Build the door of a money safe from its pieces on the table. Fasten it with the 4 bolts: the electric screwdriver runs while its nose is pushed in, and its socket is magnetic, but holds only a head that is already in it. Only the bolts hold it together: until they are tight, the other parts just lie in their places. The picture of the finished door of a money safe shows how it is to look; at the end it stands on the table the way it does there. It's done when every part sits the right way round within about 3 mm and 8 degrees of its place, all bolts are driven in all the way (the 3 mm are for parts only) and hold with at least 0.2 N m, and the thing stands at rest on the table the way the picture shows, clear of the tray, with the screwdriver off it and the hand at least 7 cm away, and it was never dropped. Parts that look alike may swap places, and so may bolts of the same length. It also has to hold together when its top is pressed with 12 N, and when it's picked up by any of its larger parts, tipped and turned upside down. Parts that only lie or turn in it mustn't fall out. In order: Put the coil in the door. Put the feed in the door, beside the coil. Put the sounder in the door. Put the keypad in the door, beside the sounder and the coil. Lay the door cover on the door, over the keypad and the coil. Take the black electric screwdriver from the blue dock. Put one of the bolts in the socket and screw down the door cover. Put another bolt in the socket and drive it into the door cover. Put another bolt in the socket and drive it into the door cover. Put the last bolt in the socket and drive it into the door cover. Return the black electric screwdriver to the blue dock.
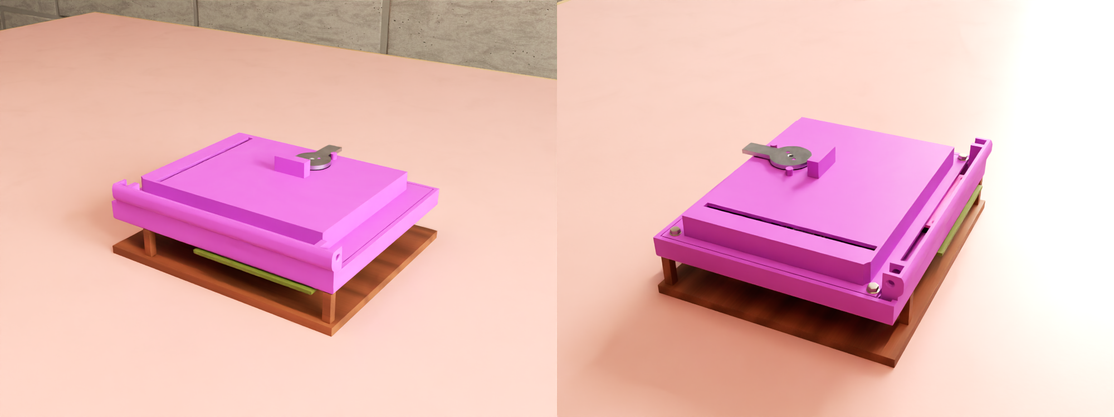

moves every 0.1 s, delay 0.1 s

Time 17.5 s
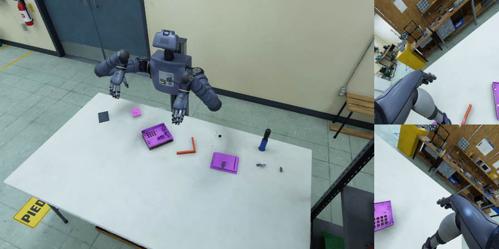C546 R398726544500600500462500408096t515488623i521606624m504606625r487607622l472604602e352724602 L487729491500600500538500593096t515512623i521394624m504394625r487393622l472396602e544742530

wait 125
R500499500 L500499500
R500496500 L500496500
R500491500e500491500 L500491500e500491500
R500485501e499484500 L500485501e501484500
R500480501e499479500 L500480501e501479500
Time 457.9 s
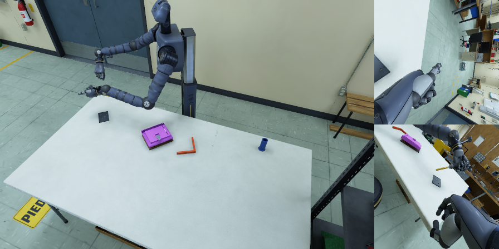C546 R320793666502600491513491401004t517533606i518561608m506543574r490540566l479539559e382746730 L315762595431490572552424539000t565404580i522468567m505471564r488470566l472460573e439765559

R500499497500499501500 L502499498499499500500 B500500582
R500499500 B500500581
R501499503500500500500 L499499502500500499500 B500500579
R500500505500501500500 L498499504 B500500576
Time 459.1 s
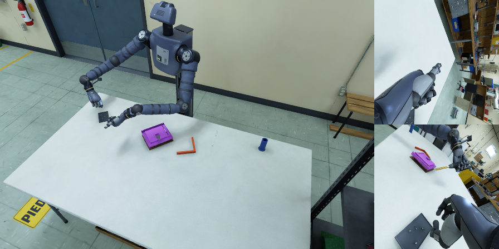C546 R337793584505600494562492422004t517533606i518561608m506543574r490540566l479539559e356747672 L369762521404490526524424560000t565404580i522468567m505471564r488470566l472460573e493765554

R492500517500503500500 L484499512500503500500 B500500523
R491499517500503500500 L483499513500503499500 B500500515
R491500518500503500500e496496518 L484499513500503499500 B500500507
R502500497500499500500 L504499498500499500500 B500500497
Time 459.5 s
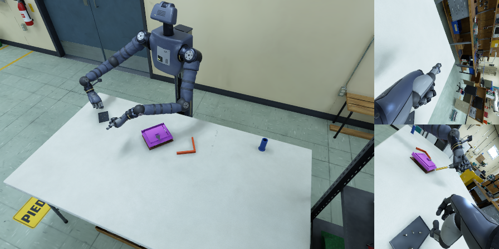C546 R337793583505600494563492423004t517533606i518561608m506543574r490540566l479539559e353746672 L370762520404490526524424561000t565404580i522468567m505471564r488470566l472460573e494764556

R505500491 L509499494500498500500
R503499495500500500500 L504500497
R500500500 L500499500
R501500500500500500500 L501499500
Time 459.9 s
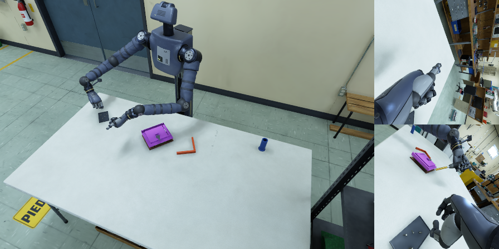C546 R338793582505600494563492423004t517533606i518561608m506543574r490540566l479539559e354746671 L371762519404490525524424561000t565404580i522468567m505471564r488470566l472460573e494765556

R501500499500499500500 L502499500
L502499499
hold
R502499499 L501499499
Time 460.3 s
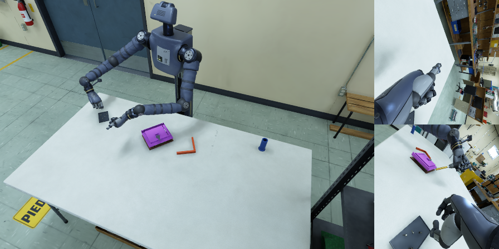C546 R338793581505600494563492423004t517533606i518561608m506543574r490540566l479539559e354746670 L371762519404490525524424561000t565404580i522468567m505471564r488470566l472460573e495765556

R501499500 L501499500
R499500501 L500499501
hold
hold
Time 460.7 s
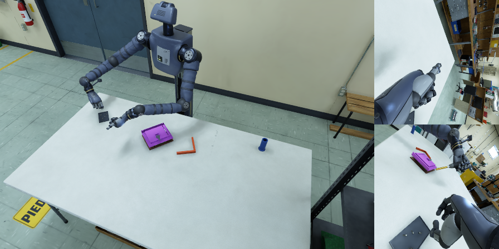C546 R338793581505600494563492423004t517533606i518561608m506543574r490540566l479539559e354746670 L371762519404490525524424561000t565404580i522468567m505471564r488470566l472460573e495765556

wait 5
R502500498 L502500499 B500500497
R503500498 L503500498500499499500 B500500492
R501500499 L502499499 B500500489
R499500500 L501498501500500499500 B500500487
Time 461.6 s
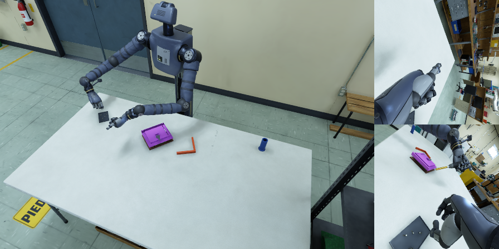C546 R338793582505600494563492422004t517533606i518561608m506543574r490540566l479539559e354746671 L371762519404490525524424561000t565404580i522468567m505471564r488470566l472460573e494765556

R500499499 L502499500 B500500485
R501499499500499500500 L503500498500499499500 B500500483
R502499498 L503500498 B500500481
R502499497 L502499498 B500500480
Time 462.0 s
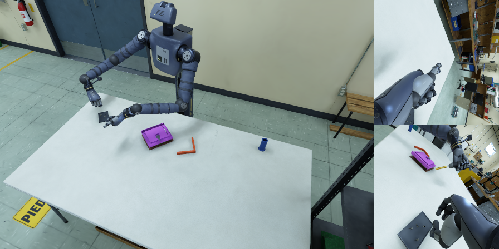C546 R335793588505600494560492420004t517533606i518561608m506543574r490540566l479539559e355746675 L365762524405491529526424560000t565404580i522468567m505471564r488470566l472460573e491765555

R501500498 L502499498 B500500478
R501500498500499500500 L502499498500500500500 B500500476
B500500474
R502499497499499500500 L503499499 B500500508
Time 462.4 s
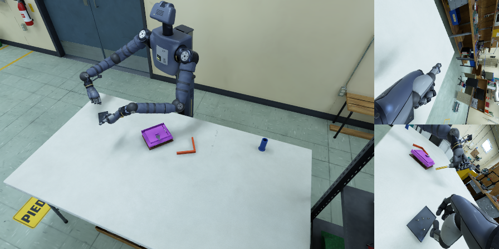C546 R331793596505600494555492417004t517533606i518561608m506543574r490540566l479539559e356746682 L358762530407490535529424558000t565404580i522468567m505471564r488470566l472460573e485765554

R505499491499498500500 L509499493500498499500
R509499483500497500500 L515500486500497499500
R502499497501500500500 L503499497501500500500
R494500513500502500500 L489499510500502500500
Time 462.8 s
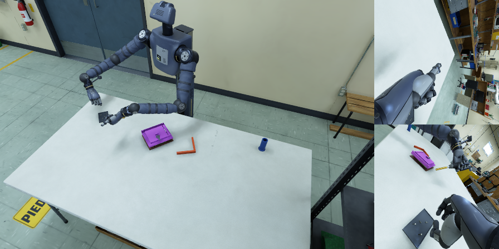C546 R334793590505600493559492419004t517533606i518561608m506543574r490540566l479539559e356746677 L363762526405490531527424560000t565404580i522468567m505471564r488470566l472460573e489765554

R492500515 L487498513
hold
hold
hold
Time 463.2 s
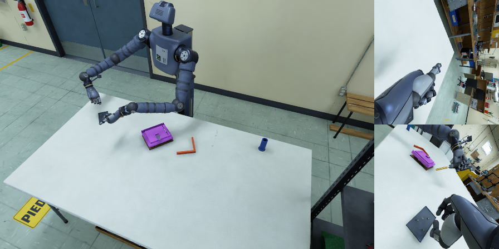C546 R331793595505600493557491418004t517533606i518561608m506543574r490540566l479539559e356746680 L359762530406490533529425559000t565404580i522468567m505471564r488470566l472460573e486765555

hold
hold
hold
R501500500
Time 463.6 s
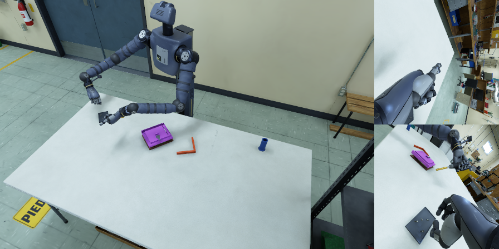C546 R332793594505600493557492418004t517533606i518561608m506543574r490540566l479539559e356746680 L360762529406490533529425559000t565404580i522468567m505471564r488470566l472460573e486765555

hold
hold
hold
hold
